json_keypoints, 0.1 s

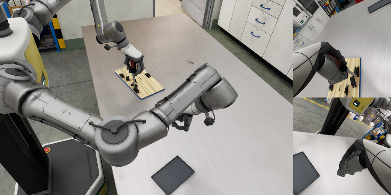R 605 -381 154, 0 0 -100, -71 71 0, 0, tips 19 47 122, 20 56 123, 7 48 69, -11 46 62. L 546 61 129, -1 5 -100, -77 64 4, 19, tips 15 -30 134, 26 -65 134, 7 -65 135, -11 -47 60. Base. Camera 327 -848 794, 22 70 -67, 95 -30 0
{"right": {"points": [604.9, -381.4, 274.0, 612.4, -388.3, 154.0, 598.3, -374.1, 154.0], "thumb": [19.0, 46.7, 121.8], "index": [19.8, 55.9, 123.3], "middle": [7.2, 48.3, 69.3], "ring": [-11.5, 45.5, 61.8]}, "left": {"points": [547.0, 55.4, 248.5, 530.6, 73.5, 129.3, 560.8, 48.1, 127.9], "thumb": [15.2, -29.6, 133.6], "index": [25.8, -65.1, 134.4], "middle": [7.3, -65.5, 134.6], "ring": [-11.0, -46.9, 60.2]}, "base": [0.0, 0.0, 0.000]}

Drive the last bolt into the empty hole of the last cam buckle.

{"right": {"points": [605.3, -381.5, 273.7, 612.7, -388.5, 153.7, 598.6, -374.3, 153.7], "thumb": [19.7, 50.0, 120.6], "index": [21.0, 52.1, 121.1], "middle": [7.1, 48.1, 70.0], "ring": [-11.5, 45.5, 61.7]}, "left": {"points": [546.3, 56.7, 243.8, 535.9, 69.3, 124.3, 554.4, 53.7, 123.5], "thumb": [6.2, -60.9, 121.6], "index": [23.2, -53.3, 130.2], "middle": [6.6, -53.6, 129.6], "ring": [-11.0, -47.0, 60.2]}}
